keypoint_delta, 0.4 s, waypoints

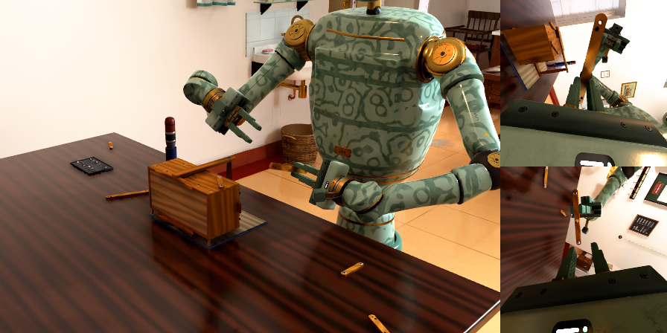R 8 426 1349, 65 38 -66, 59 -80 12, 28. L 123 508 1303, -69 -7 72, 30 -94 19, 13. Base. Camera 757, 0 36 93, 100 -1 0

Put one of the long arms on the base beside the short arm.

R500500500 L438492531510449485508420493
